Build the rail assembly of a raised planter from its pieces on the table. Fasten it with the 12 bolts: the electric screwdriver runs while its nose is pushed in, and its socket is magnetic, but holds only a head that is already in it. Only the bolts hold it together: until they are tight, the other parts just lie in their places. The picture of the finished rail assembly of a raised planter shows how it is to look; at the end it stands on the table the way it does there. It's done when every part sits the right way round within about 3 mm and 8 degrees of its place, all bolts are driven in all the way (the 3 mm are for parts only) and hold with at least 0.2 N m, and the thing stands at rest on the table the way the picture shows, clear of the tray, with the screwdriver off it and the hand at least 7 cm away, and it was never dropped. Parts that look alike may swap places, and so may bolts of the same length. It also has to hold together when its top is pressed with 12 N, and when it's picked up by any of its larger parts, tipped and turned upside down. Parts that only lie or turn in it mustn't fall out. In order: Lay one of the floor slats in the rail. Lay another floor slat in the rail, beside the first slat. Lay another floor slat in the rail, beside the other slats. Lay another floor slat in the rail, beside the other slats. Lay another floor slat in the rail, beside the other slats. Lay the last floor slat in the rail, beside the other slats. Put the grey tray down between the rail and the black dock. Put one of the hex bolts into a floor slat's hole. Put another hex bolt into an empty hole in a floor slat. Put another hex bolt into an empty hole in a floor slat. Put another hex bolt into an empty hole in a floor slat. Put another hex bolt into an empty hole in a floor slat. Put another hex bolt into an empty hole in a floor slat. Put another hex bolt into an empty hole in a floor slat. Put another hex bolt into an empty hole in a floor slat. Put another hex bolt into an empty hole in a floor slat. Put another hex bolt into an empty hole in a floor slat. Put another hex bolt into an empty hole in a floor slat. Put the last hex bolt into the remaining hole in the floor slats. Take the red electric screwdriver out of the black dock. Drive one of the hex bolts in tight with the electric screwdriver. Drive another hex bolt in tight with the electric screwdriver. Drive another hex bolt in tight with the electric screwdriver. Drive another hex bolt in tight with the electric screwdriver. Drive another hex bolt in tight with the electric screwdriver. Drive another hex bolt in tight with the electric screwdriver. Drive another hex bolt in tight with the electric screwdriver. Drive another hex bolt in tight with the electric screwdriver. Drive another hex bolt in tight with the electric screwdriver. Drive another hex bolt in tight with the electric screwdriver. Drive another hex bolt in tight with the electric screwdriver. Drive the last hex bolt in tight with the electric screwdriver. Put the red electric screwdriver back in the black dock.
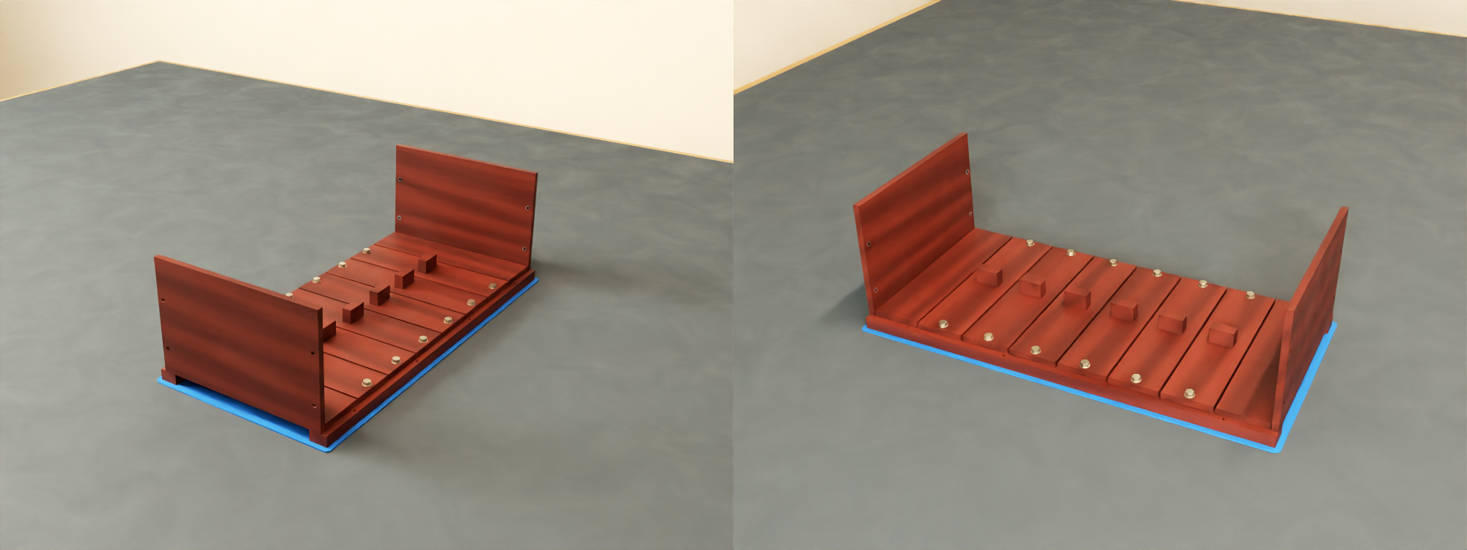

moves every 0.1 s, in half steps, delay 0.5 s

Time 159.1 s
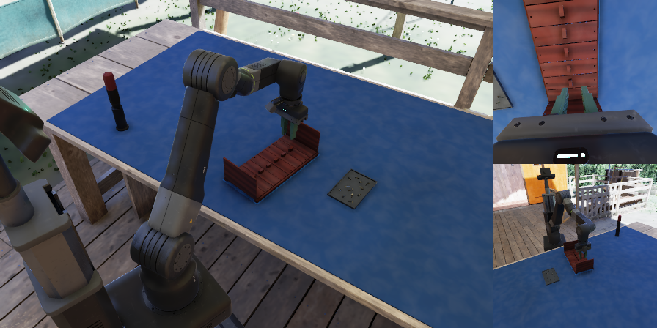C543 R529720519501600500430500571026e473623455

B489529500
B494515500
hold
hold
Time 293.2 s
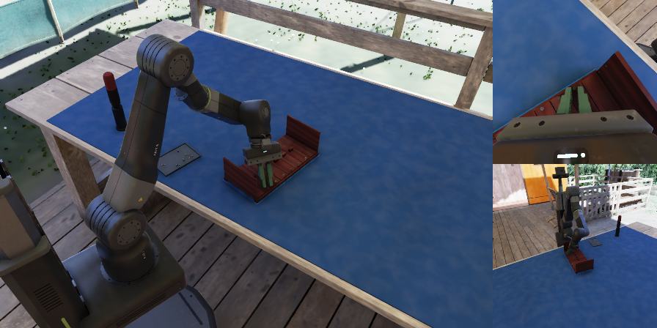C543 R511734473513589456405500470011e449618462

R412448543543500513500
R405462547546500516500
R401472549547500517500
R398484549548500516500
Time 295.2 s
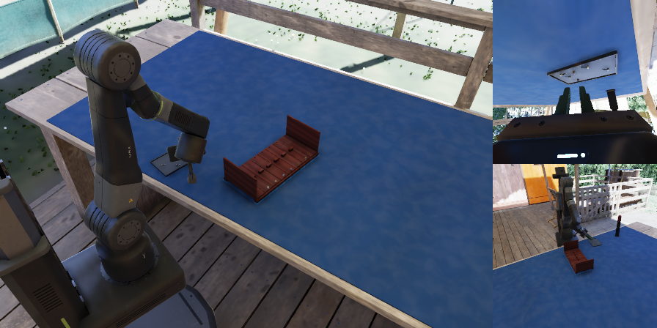C543 R442728508476564573405500468017e428604439

hold
hold
hold
hold
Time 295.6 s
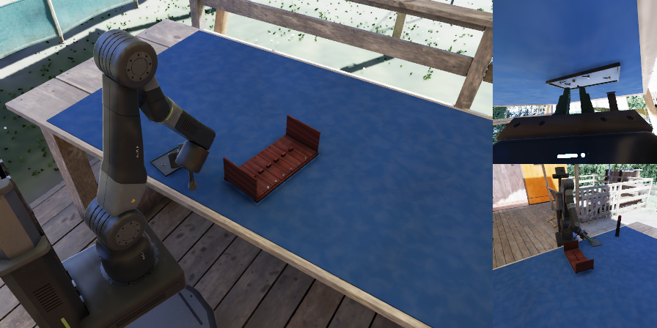C543 R442732508475562574405500468017e433606444

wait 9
R500500500500500500495
R499504504
R497510509
R497512509503500500505
R497512509
R497512506
R497512506
R499512504
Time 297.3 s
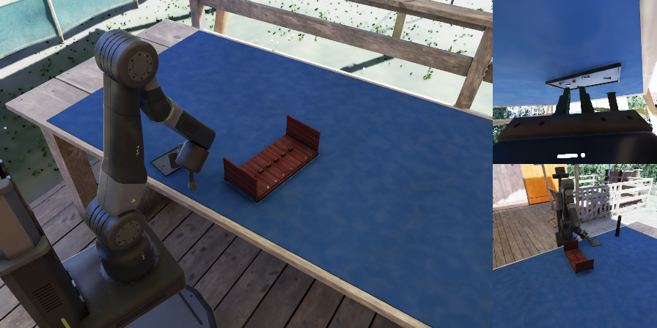C543 R442733509475562574405500468016e434606444

R500510503
R500506500
hold
R499504499499500499488
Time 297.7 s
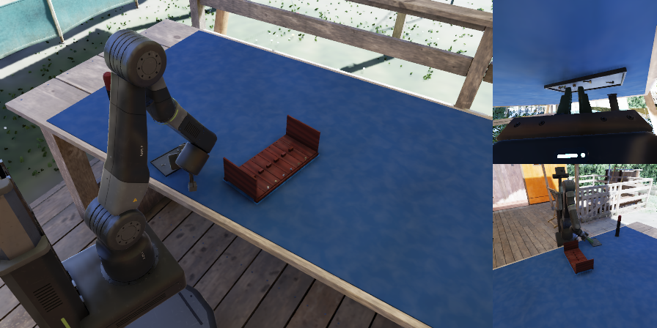C543 R441736510475562575405500468012e437608448

hold
hold
hold
hold
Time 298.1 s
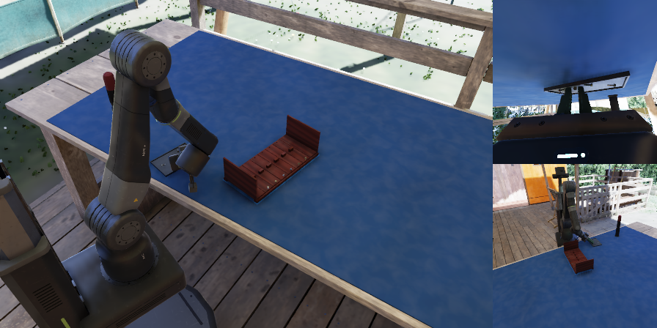C543 R441737511475561575405500468012e439609450

hold
hold
hold
hold
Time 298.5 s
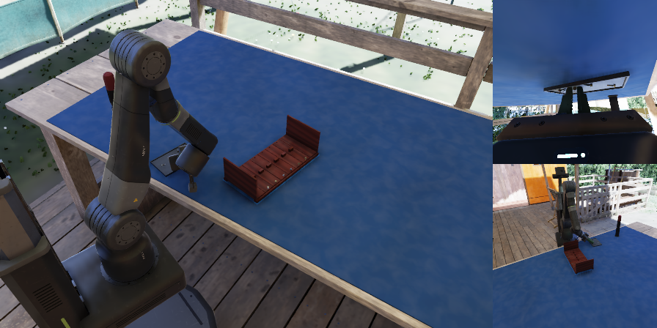C543 R441737511475561575405500468006e439609450

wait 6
R500502500
R504486501498498496500
R511466503500494492500
R527454504501486479500
R544456506501478465500
R554462510502472458500
R555470511502470455500
R557474513500472456500
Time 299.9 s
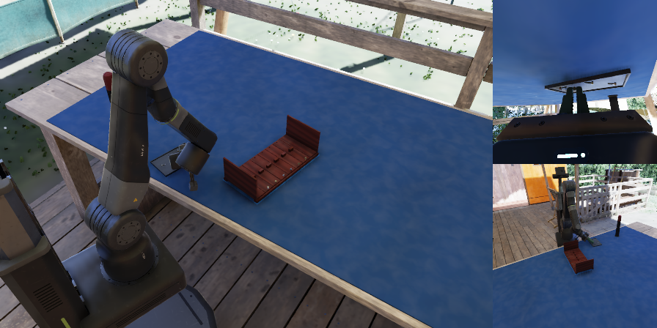C543 R442735511475562574406502467006e438609449

R557474513500470456500
R557476510499468458500
R555478509499470458500
R557480510496468458500
